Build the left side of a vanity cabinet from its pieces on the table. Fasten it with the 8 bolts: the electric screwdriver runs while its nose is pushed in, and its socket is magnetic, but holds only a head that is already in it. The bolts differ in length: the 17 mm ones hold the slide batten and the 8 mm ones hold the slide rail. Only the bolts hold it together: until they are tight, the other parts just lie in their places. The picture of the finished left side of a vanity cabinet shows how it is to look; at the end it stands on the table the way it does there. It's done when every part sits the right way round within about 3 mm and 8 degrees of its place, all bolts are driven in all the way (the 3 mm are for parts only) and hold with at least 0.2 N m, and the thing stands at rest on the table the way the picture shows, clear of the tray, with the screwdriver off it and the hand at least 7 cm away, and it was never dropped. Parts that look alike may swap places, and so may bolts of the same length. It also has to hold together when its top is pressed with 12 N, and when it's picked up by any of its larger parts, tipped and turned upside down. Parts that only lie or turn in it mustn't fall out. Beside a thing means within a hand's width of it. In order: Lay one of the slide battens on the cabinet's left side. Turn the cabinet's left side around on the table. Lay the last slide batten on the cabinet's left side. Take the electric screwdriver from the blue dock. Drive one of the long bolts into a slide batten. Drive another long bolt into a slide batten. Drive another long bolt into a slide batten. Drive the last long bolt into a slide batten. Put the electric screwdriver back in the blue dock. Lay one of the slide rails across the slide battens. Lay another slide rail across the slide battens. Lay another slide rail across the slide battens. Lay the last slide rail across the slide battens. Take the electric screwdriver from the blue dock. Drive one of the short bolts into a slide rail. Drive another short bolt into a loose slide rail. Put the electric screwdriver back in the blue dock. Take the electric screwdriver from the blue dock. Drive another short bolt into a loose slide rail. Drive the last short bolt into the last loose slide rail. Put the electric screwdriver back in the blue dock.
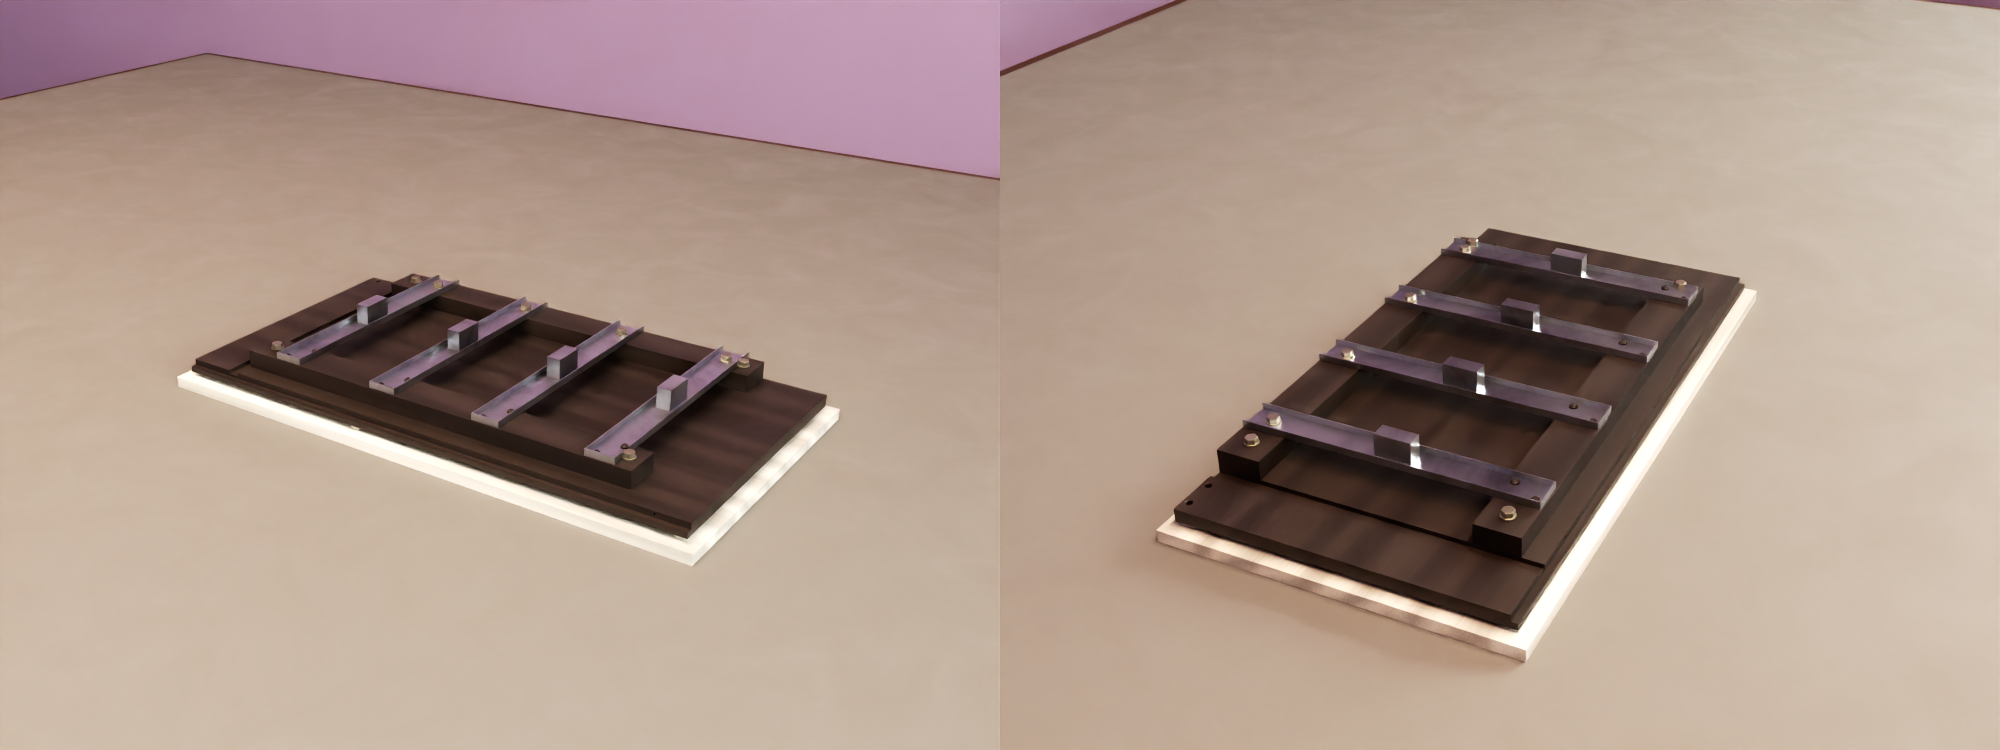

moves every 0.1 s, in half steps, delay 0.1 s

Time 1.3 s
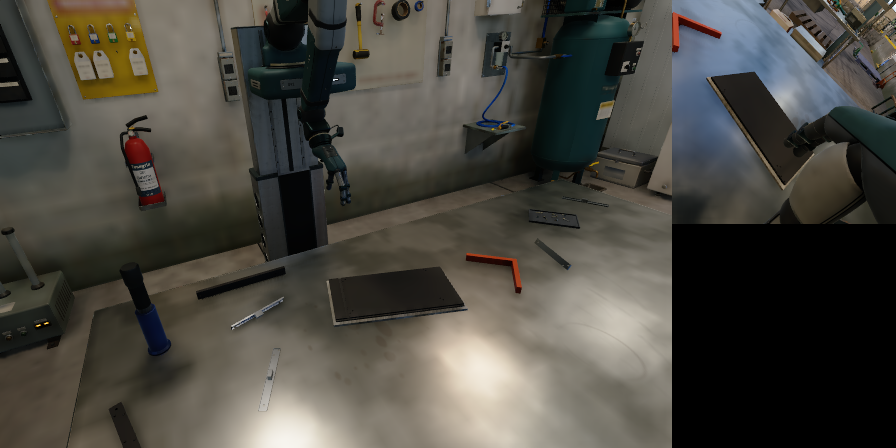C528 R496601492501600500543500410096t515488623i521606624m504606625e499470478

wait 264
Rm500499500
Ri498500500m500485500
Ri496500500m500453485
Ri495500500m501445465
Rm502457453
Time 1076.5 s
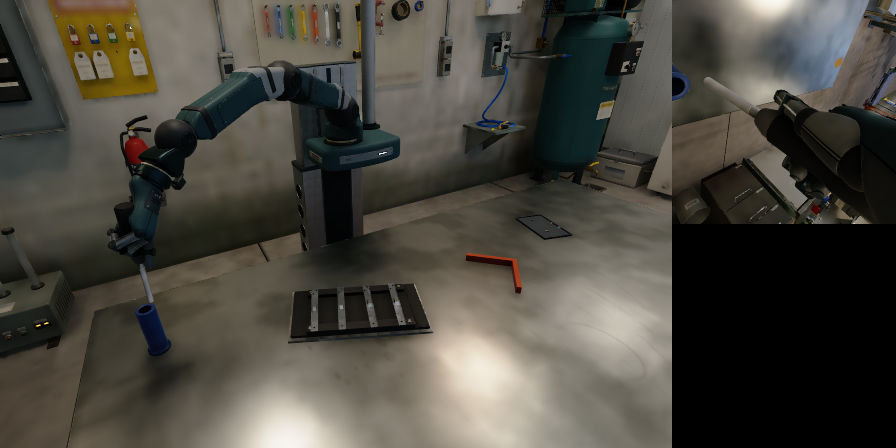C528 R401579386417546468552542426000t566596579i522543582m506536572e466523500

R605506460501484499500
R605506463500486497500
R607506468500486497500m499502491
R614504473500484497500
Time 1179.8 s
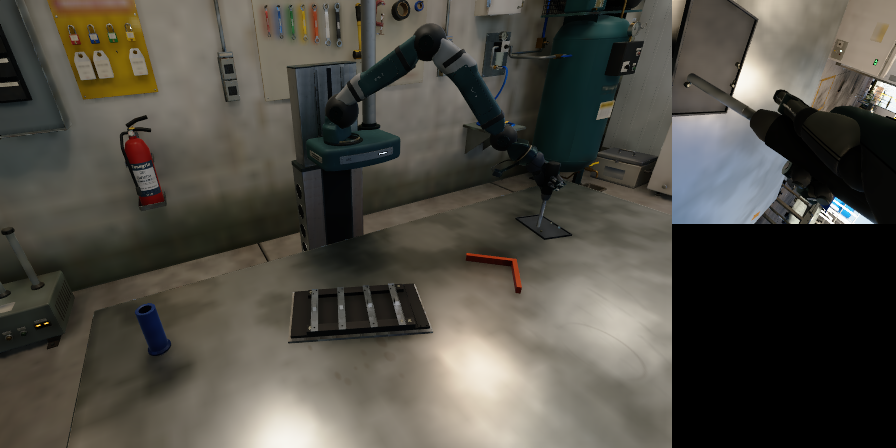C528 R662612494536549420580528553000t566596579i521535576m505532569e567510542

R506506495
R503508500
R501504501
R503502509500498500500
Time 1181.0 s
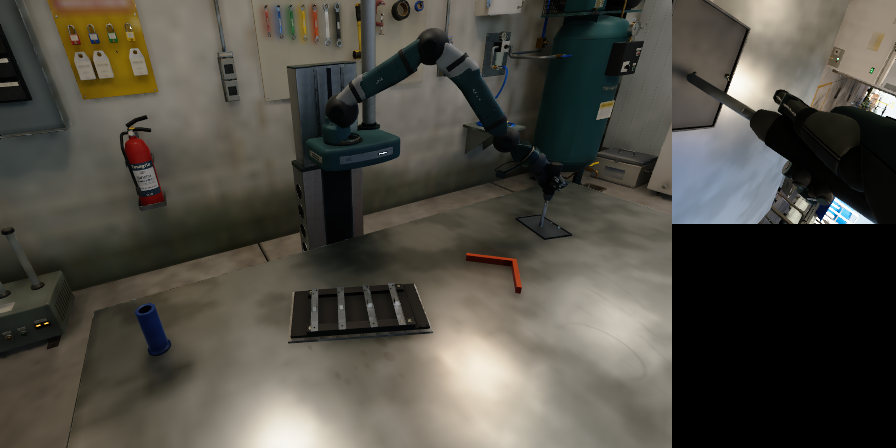C528 R668614504541548423576528558000t566596579i521535576m505532569e570512546

R512500533501494501500
R512500533500494500500
R510500531501494499500
R509500530501494499500
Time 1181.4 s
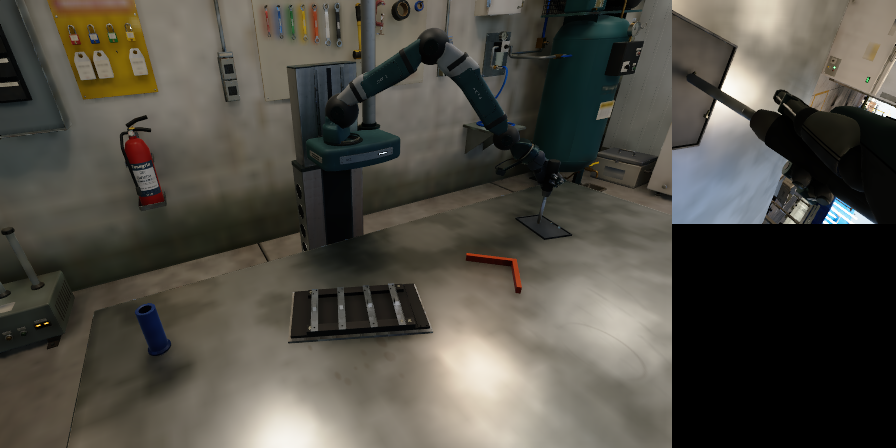C528 R670614510543549424574528561000t566596579i521535576m505532569e571512549

R510502531500494500500
R510502531500494500500
R510502531500494500500
R512500530501494499500
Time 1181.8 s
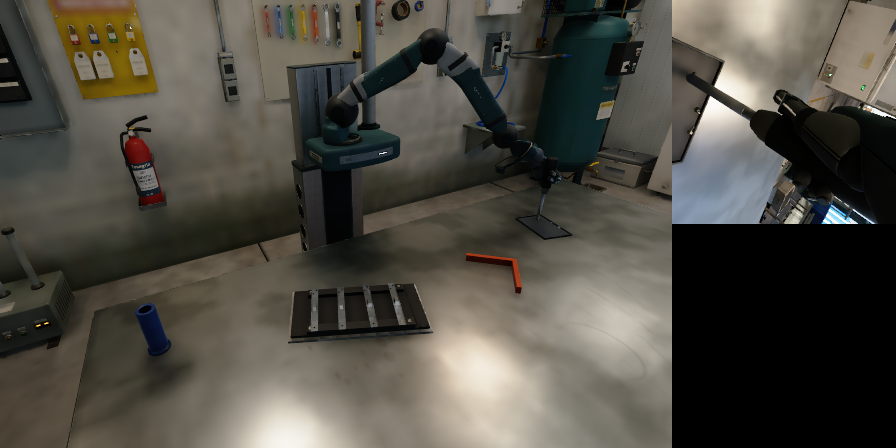C528 R672614517547549426572529564000t566596579i521535576m505532569e572512552

R512500530
R509500524501496499500
R504500516
R501500513500498500500
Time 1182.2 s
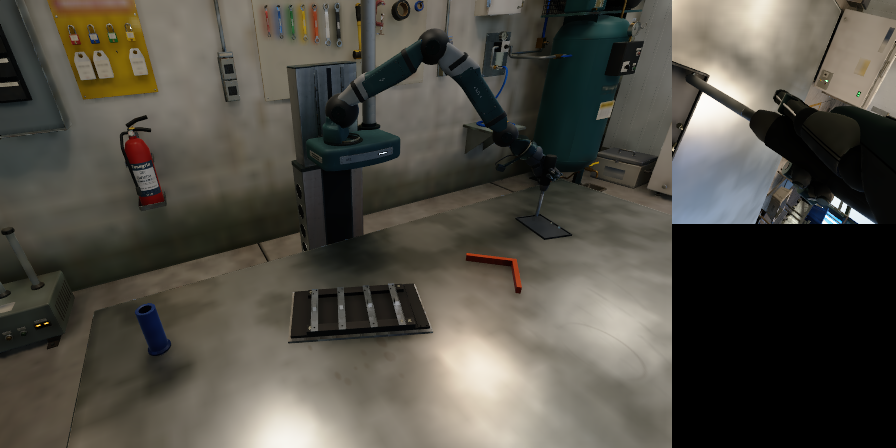C528 R674614522549548427570528566000t566596579i521535576m505532569e572512553

R500500511
R500500511
R501498510503500500500
R501492507
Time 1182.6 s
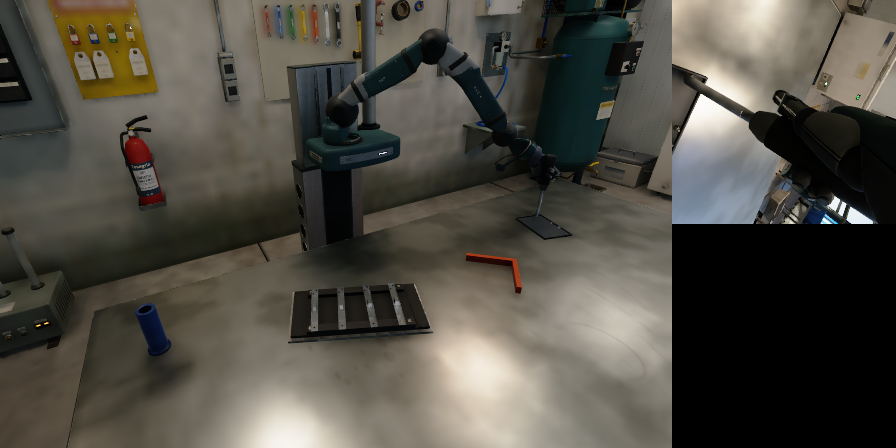C528 R674614522549548427569529566000t566595580i521535576m504532569e572512554

R500486508
R494484511
R485486516501498499500
R480492519
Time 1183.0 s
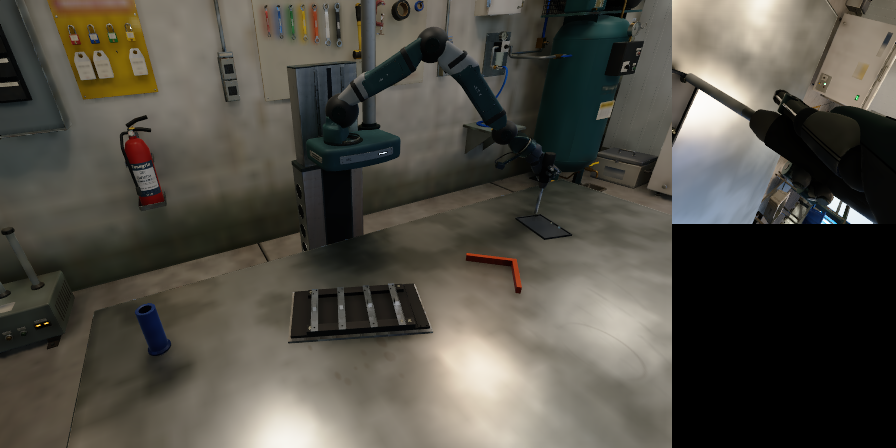C528 R673612525550548428569528567000t566596579i521535576m505532569e571509555

R477500519501498501500
R483500514
hold
hold
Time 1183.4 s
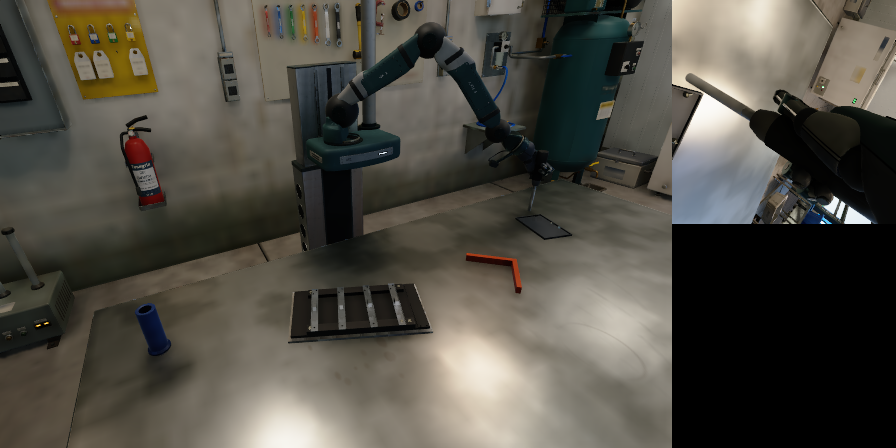C528 R670612527550549429568528567000t566596579i521535576m505532569e570507556

hold
hold
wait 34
R499500499503502500500
R499500482513512502500
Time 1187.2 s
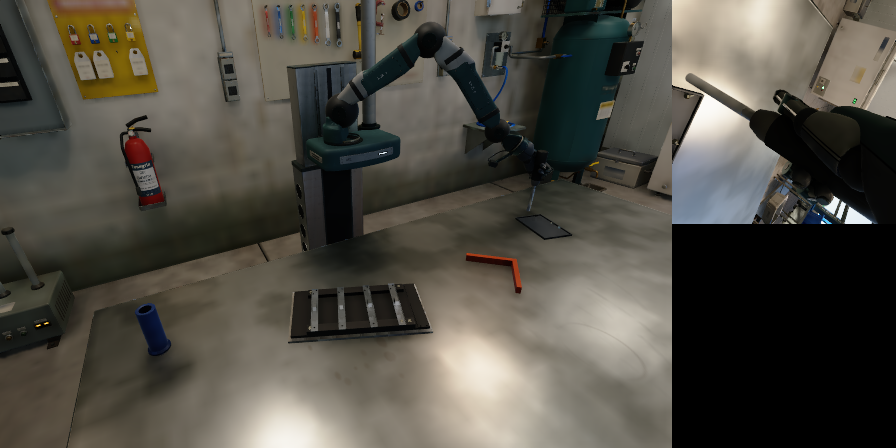C528 R670612527550549429569528567000t566596579i521535576m505532569e570507556

R497502462524522502500
R489506442535534503500
R481510433544544503500
R474512431547548503500
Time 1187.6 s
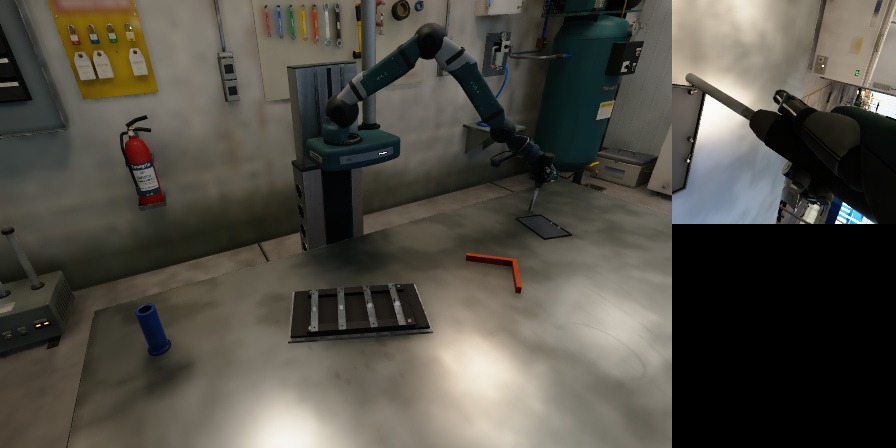C528 R667614516533566432583515554000t566596579i521535576m505532569e569508551

R471514437545548502500
R464518444544550500500
R458522449544550500500
R453526456544552500500
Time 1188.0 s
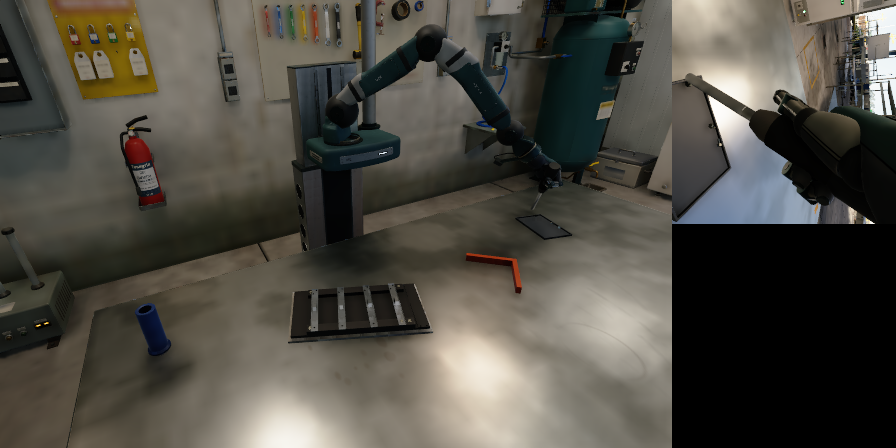C528 R659619505511585449597502524000t566596579i521535576m505532569e568509544

R453530464544552500500
R450538478542554499500
R448546491542554499500
R446550504541552497500
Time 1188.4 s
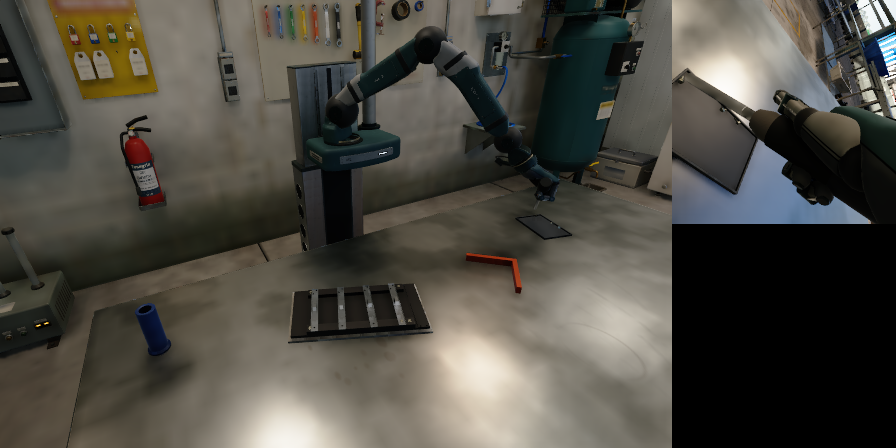C528 R647629501497598480598500481000t566596579i521535576m505532569e567511539

R447550514541554497500
R448546524540554499500
R451542529540554501500
R455538537538552500500
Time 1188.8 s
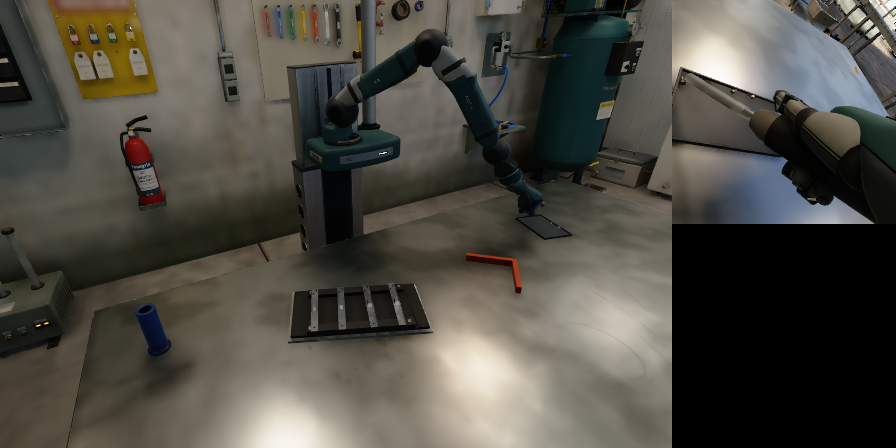C528 R637638507495600507586508450000t566596579i521535576m505532569e567512537

R462532541533548500500
R472522534525536501500
R482514525515524502500
R491506511508512500500
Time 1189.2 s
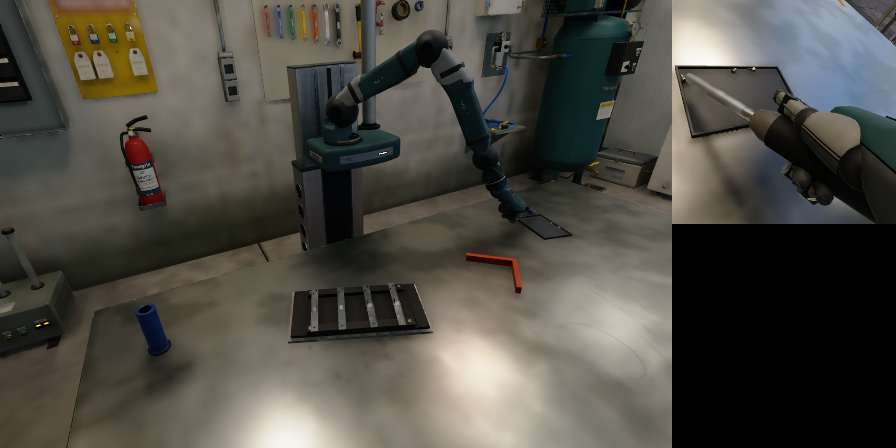C528 R631644514500596527570519431000t566596579i521535576m505532569e567513538

hold
hold
hold
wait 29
R499502499
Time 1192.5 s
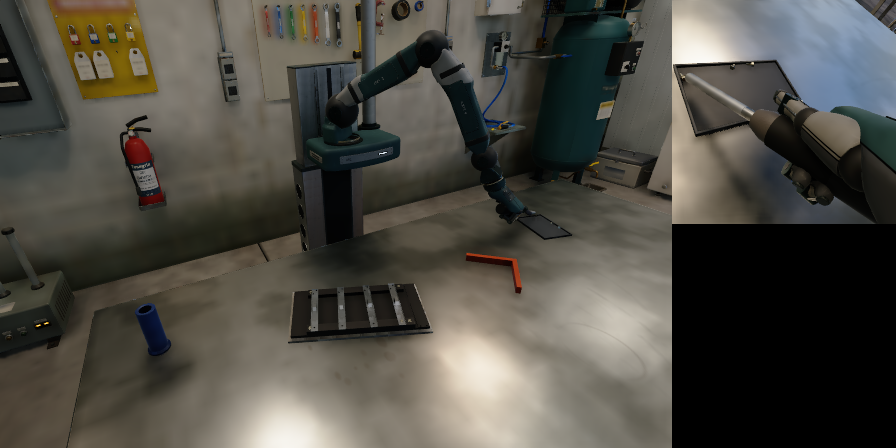C528 R631644515500596528568520430000t566596579i521535576m505532569e568513538

R499506496501502501500
R500510497
R501510499
R500508500
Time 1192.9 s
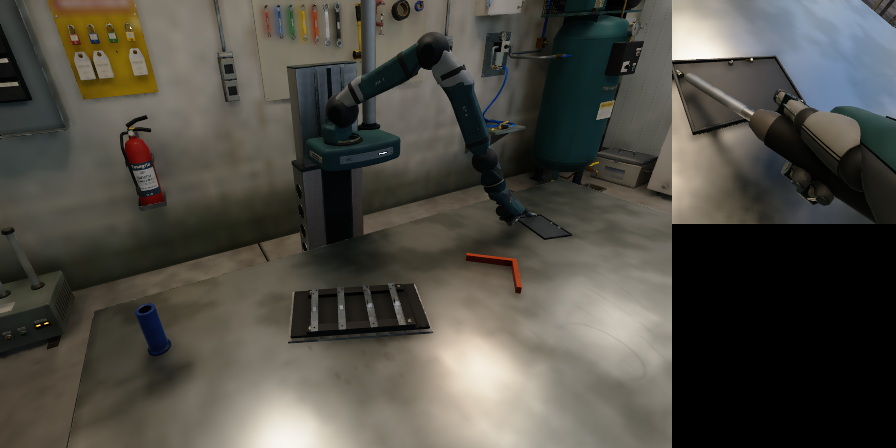C528 R631646514500596528568521429000t566596579i521535576m505532569e568514537

R499506499
R499504499
R500502500
hold
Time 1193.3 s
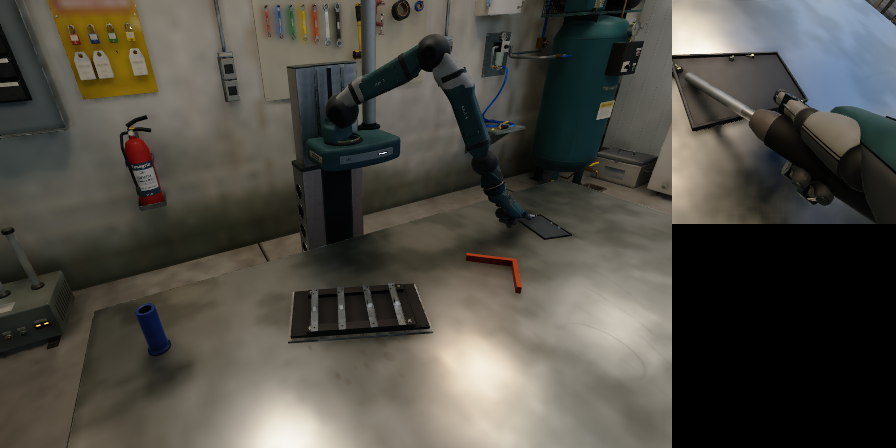C528 R631647514500596528568521429000t566596579i521535576m505532569e569515537

R500500500
R500500500
hold
hold
hold
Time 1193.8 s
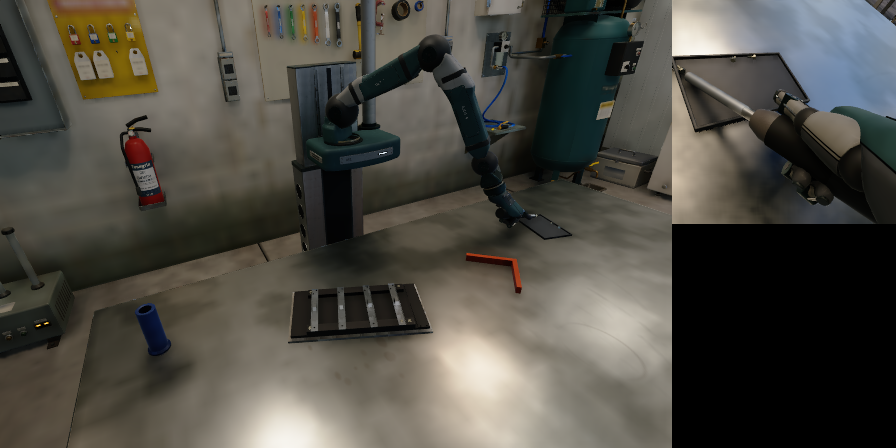C528 R631648515500596528568521429000t566596579i521535576m505532569e569516537

hold
hold
hold
hold
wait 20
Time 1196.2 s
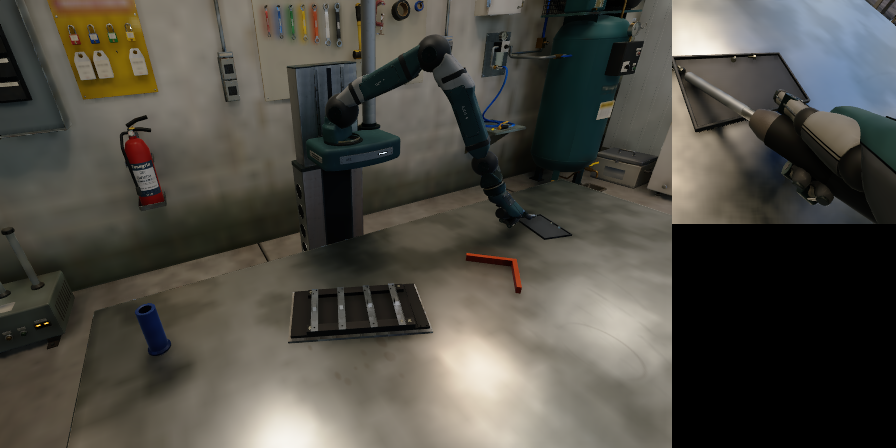C528 R631648515500596528568521429000t566596579i521535576m505532569e569516537

hold
hold
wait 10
R500502497
R503502497
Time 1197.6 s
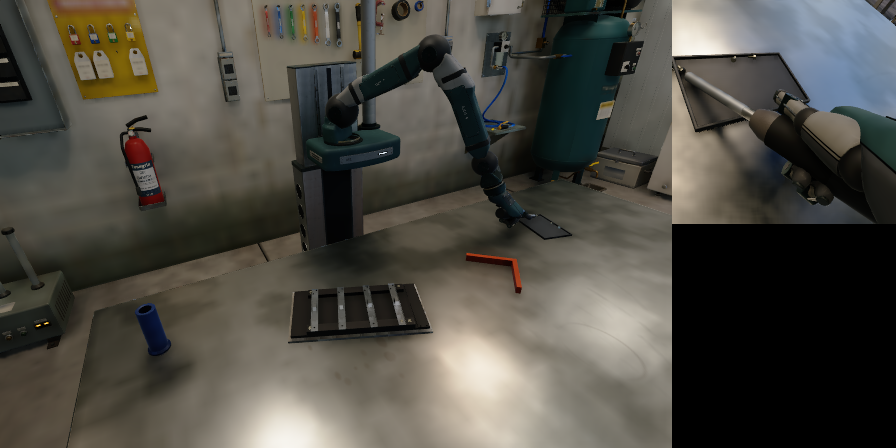C528 R632648515500596528568521429000t566596579i521535576m505532569e569516537

R506502497500498500500
R506500497
R504500499
R504500499
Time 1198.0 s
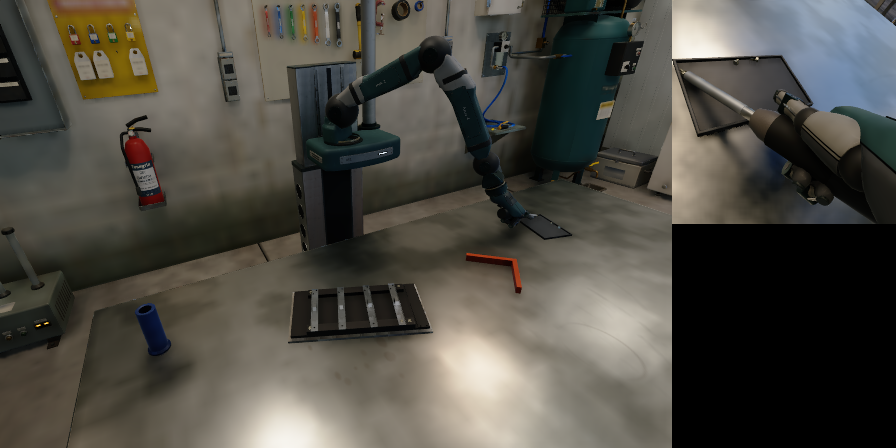C528 R633648515500596528568520430000t566596579i521535576m505532569e570517537

R504498499499498501500
R503498497
R503498497
R504500499
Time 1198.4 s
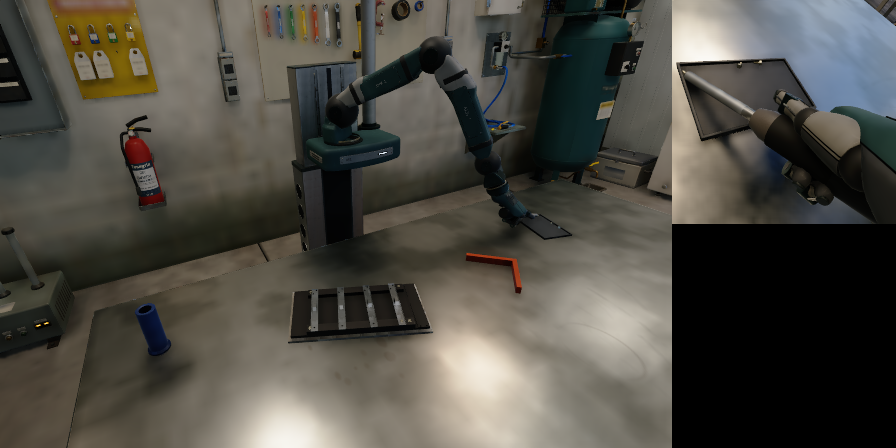C528 R634648516500596528569520430000t566596579i521535576m505532569e570517538

R506500497499498501500
R504500499
R504500499
R504500499
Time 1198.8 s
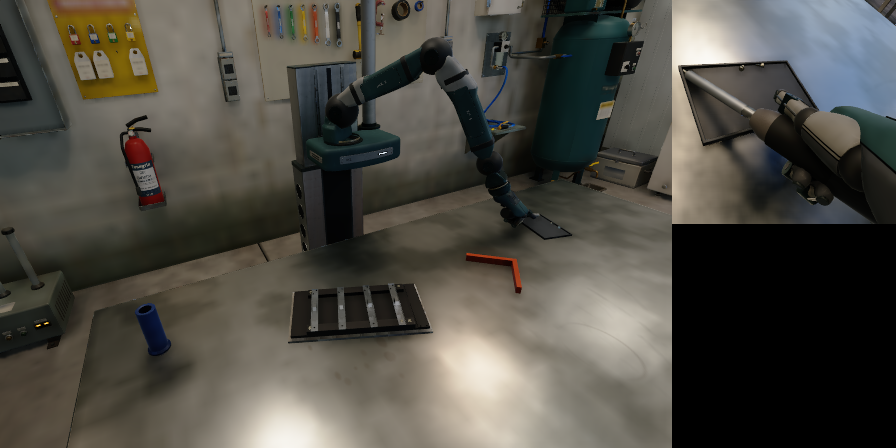C528 R636648516500596528569520431000t566596579i521535576m505532569e571518538

R506500500499498501500
R506500497497496500500
R503502494493492496500
R505506490489490491500
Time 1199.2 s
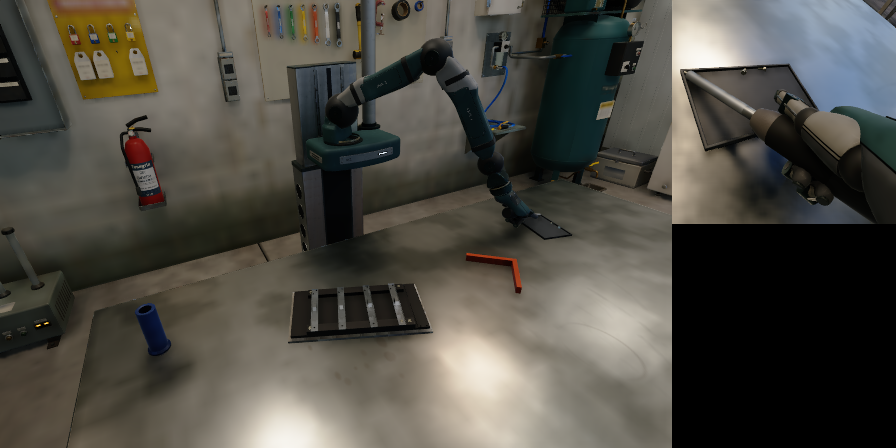C528 R637648516501596527571518432000t565596579i521535576m505532569e571518538

R505506487483486488500
R506506486481484485500
R505506485479484484500
R505506485479486484500
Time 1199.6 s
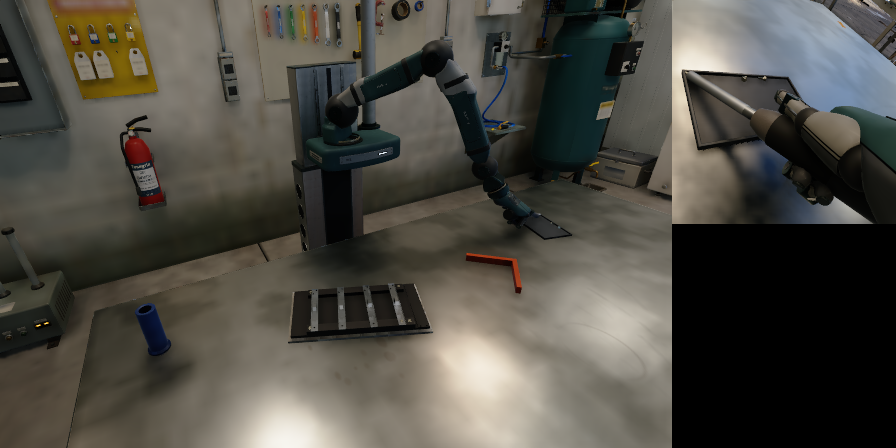C528 R639649513510598516578502437000t565597579i521535576m505532569e572520537

R506504486478486485500
R505502487478486485500
R505500487475486485500
R505500487475486485500
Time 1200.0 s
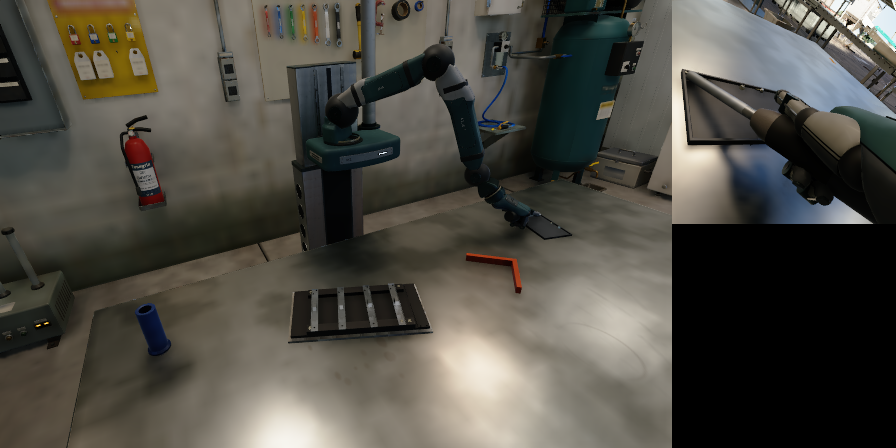C528 R641650509523597500582481447000t565597578i521535576m505532569e573523536

R505498490476488486500
R504496493478490485500
R507496493476490486500
R507496493475490485500
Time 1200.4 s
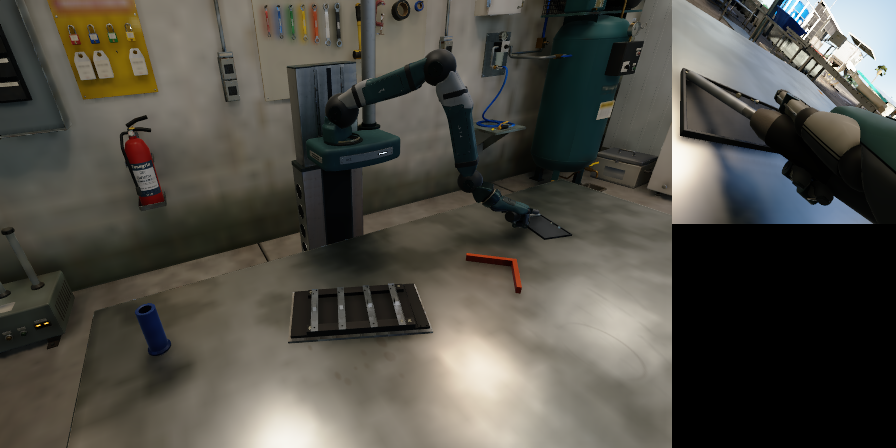C528 R643649507532594489583466455000t565597578i521535576m505532569e574526535

R506496495475490485500
R503496497479492489500
R501498499486494494500
R500500500
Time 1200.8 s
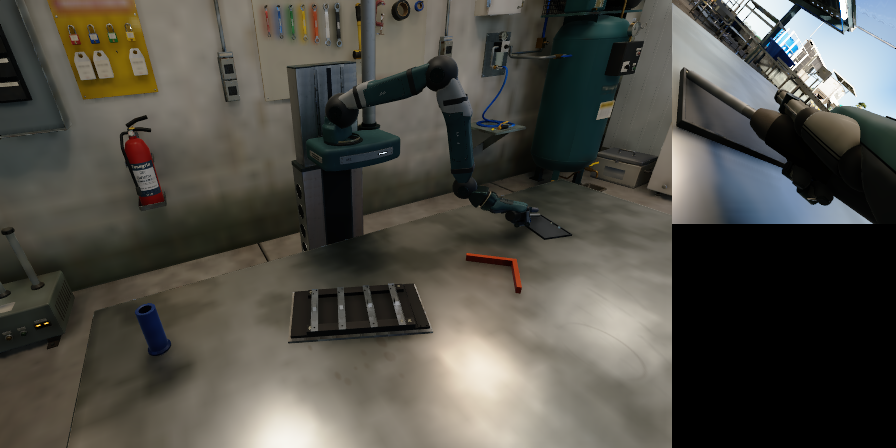C528 R644648506541588478581453465000t565597578i521535576m505532569e575530535

hold
R497500500
R492500497499500501500
R486498494
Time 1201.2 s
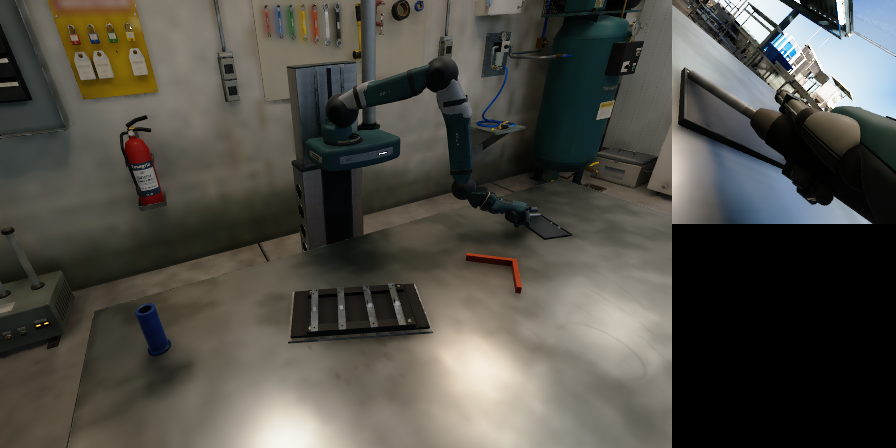C528 R643648506542588478581453465000t565597578i521535576m505532569e575530535

R485498495499500501500
R486500497504502507500
R486504500516506515500
R487506504525510518500
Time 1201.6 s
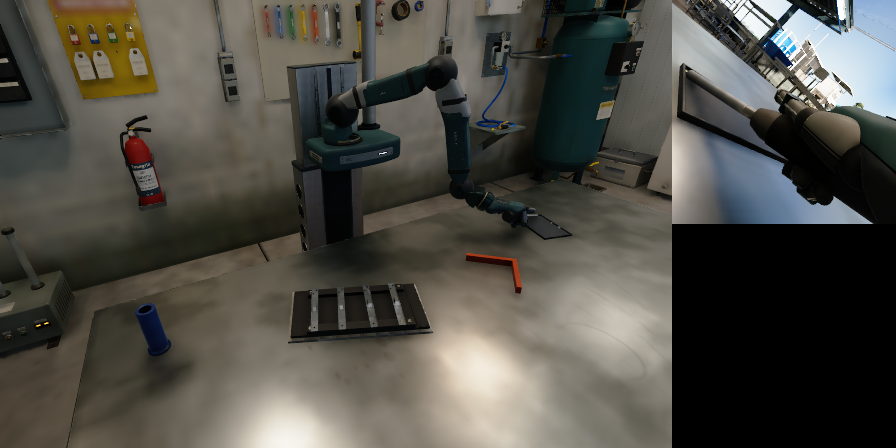C528 R640649506536592483582460459000t565597578i521535576m505532569e574528534

R487506507528512521500
R487504507526512522500
R486502508526512522500
R484500509525512524500
